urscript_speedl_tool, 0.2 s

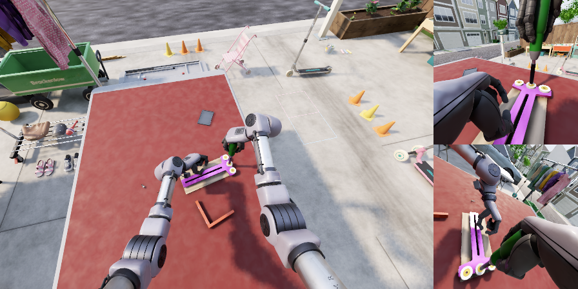R 69 694 408, -5 100 0, -96 -5 29, 23, tips 16 26 124, 22 65 125, 5 64 125, -12 43 56, -28 40 51. L -59 825 378, 54 84 -7, -33 13 -93, 5, tips 15 -32 109, 22 -60 109, 5 -43 74, -11 -40 66, -27 -38 60. Base. Head 0 58. Camera 1627, 0 85 53, 100 0 0

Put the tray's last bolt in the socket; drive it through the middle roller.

speedl(in_tool([0.000, 0.013, 0.000, 0.10, 0.02, 0.00]), a=5) # right
rq_move(232) # right
set_thumb([-0.002, -0.003, 0.005]) # right
set_index([0.000, 0.000, 0.000]) # right
set_middle([0.000, 0.000, 0.000]) # right
set_ring([0.000, 0.000, 0.000]) # right
set_little([0.000, 0.000, 0.000]) # right
speedl(in_tool([0.000, 0.000, 0.000, 0.00, 0.00, 0.00]), a=5) # left
rq_move(242) # left
set_thumb([0.000, 0.000, 0.000]) # left
set_index([0.000, 0.000, 0.000]) # left
set_middle([0.000, 0.000, 0.000]) # left
set_ring([0.000, 0.000, 0.000]) # left
set_little([0.000, 0.000, 0.000]) # left
set_base([0.000, 0.000, 0.00])
set_head([0.00, 0.00])
